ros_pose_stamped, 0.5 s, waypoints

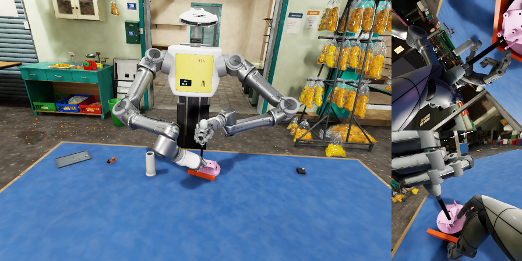R 533 36 52, -70 9 -71, 26 96 -14, 43, tips 12 11 131, 16 92 132, 7 47 80, -11 43 71. L 576 66 193, 99 -9 -10, 10 99 10, 0, tips 19 -51 133, 17 -65 134, 7 -41 79, -10 -36 73. Base. Camera 1391 39 628, -90 -1 -43, -3 100 5
right_pose: {position: {x: 0.5330, y: 0.0365, z: 0.0518}, orientation: {x: -0.149, y: -0.912, z: 0.014, w: 0.383}}
right_gripper: {position: 0.0425}
right_thumb: {thumb_x: 0.0123, thumb_y: 0.0107, thumb_z: 0.1308}
right_index: {index_x: 0.0161, index_y: 0.0915, index_z: 0.1323}
right_middle: {middle_x: 0.0066, middle_y: 0.0473, middle_z: 0.0801}
right_ring: {ring_x: -0.0106, ring_y: 0.0431, ring_z: 0.0715}
left_pose: {position: {x: 0.5764, y: 0.0657, z: 0.1933}, orientation: {x: 0.072, y: 0.738, z: 0.003, w: 0.671}}
left_gripper: {position: 0.0000}
left_thumb: {thumb_x: 0.0187, thumb_y: -0.0509, thumb_z: 0.1333}
left_index: {index_x: 0.0174, index_y: -0.0649, index_z: 0.1339}
left_middle: {middle_x: 0.0066, middle_y: -0.0410, middle_z: 0.0793}
left_ring: {ring_x: -0.0097, ring_y: -0.0360, ring_z: 0.0728}
base: {forward: 0.0000, left: 0.0000, turn_left: 0.000}

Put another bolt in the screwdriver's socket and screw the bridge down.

right_pose: {position: {x: 0.5330, y: 0.0364, z: 0.0518}, orientation: {x: -0.149, y: -0.912, z: 0.014, w: 0.383}}
right_gripper: {position: 0.0432}
right_thumb: {thumb_x: 0.0122, thumb_y: 0.0106, thumb_z: 0.1308}
right_middle: {middle_x: 0.0065, middle_y: 0.0465, middle_z: 0.0804}
right_ring: {ring_x: -0.0106, ring_y: 0.0431, ring_z: 0.0707}
left_pose: {position: {x: 0.5766, y: 0.0658, z: 0.1879}, orientation: {x: 0.072, y: 0.740, z: 0.003, w: 0.669}}
left_thumb: {thumb_x: 0.0188, thumb_y: -0.0536, thumb_z: 0.1318}
left_index: {index_x: 0.0174, index_y: -0.0634, index_z: 0.1334}
left_middle: {middle_x: 0.0066, middle_y: -0.0427, middle_z: 0.0740}
left_ring: {ring_x: -0.0101, ring_y: -0.0407, ring_z: 0.0659}
